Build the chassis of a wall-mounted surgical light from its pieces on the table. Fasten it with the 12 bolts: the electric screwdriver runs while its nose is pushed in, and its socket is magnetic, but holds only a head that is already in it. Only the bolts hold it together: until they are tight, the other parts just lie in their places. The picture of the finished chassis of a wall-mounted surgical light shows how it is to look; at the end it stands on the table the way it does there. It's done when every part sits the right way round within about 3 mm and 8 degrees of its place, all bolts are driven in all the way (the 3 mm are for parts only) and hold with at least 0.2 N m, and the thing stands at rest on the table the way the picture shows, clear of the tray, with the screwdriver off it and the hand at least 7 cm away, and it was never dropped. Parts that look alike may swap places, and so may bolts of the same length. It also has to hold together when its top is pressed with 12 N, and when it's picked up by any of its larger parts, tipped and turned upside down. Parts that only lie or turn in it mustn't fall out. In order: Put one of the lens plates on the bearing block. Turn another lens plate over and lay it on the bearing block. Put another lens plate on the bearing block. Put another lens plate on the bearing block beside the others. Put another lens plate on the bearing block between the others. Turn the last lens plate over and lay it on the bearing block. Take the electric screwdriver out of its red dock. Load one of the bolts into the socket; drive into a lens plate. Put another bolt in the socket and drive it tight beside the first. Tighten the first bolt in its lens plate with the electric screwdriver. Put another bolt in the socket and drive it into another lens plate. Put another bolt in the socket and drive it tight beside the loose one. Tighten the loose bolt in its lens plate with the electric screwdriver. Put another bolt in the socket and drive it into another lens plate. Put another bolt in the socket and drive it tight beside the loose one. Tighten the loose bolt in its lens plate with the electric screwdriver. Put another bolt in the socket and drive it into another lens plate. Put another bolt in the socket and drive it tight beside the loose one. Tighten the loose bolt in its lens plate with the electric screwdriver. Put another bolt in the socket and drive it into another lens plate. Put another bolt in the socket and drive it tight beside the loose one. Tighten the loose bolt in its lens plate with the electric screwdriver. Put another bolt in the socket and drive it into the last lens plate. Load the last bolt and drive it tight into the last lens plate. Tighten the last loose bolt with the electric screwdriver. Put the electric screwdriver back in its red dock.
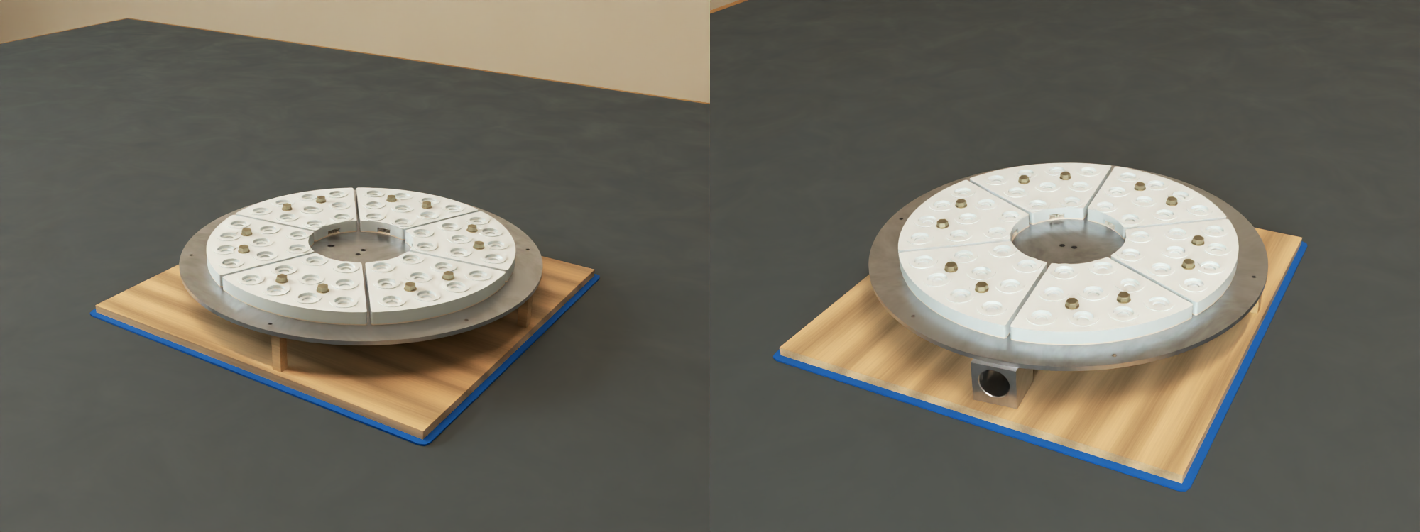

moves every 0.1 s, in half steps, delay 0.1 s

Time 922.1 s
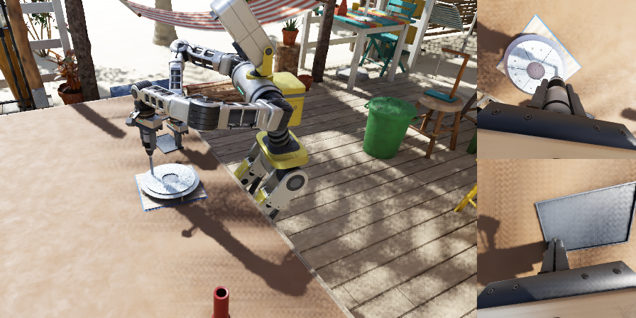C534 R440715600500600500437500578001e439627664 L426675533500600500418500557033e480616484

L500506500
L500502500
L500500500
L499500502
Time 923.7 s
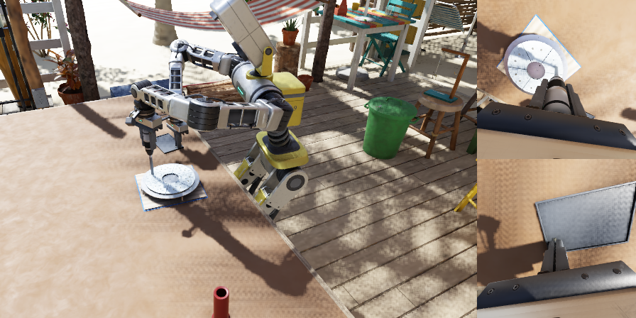C534 R440715600500600500437500578001e439627664 L426674533500600500418500557033e480615485

R500500500 L500496500
R500498500 L500492500
R501492498498498499500 L504486506
R500488494494494498500 L508480512
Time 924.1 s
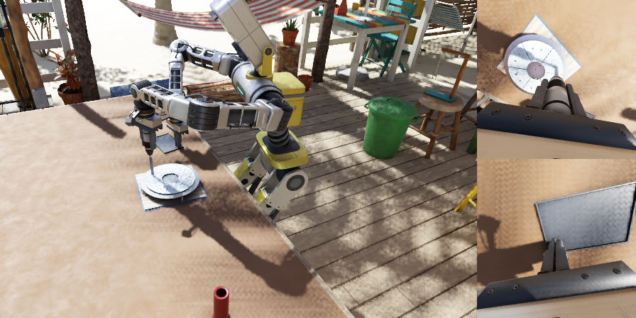C534 R440715600500600500437500577001e439626664 L426673533500600500418500557033e480615485

R499486487484486496500 L517476524
R498484482477480493500 L522468532
R499482474469472492500 L531462546
R500480468460466493500 L539458556
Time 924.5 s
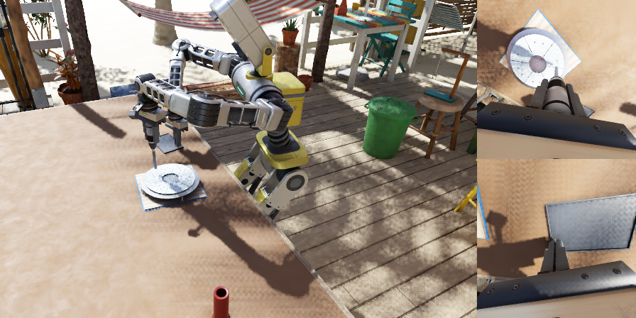C534 R440712596505599487428513568001e442627670 L430667539500600500418500557033e480611487

R499480463451458494500 L541460561
R499480459442454495500 L540464563
R497482458438454500500 L532472557
R497480458436456505500 L524480550
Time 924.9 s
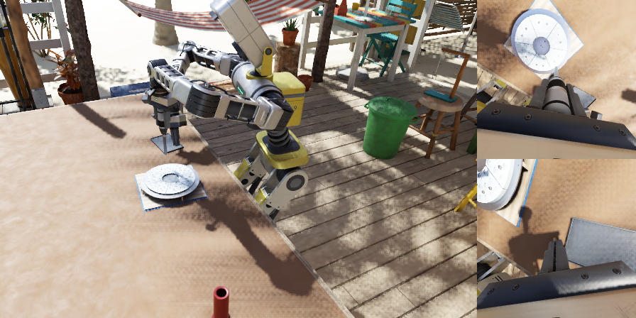C534 R440707588519587454413536532001e447635679 L439659552500600500418500557033e479606493

R497478458434460509500 L517488539
R497478458431464512500 L511494528
R499476459430468516500 L505498519
R498476461431472518500 L500502511
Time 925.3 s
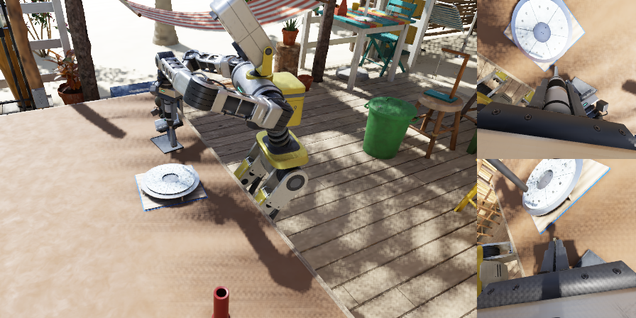C534 R439702578532557424407535487001e451649682 L442657560500600500418500557033e477604497

R500476461437478519500 L498502506
R504480461444484517500 Le502494505
R506484462454488514500
R507488464466492510500
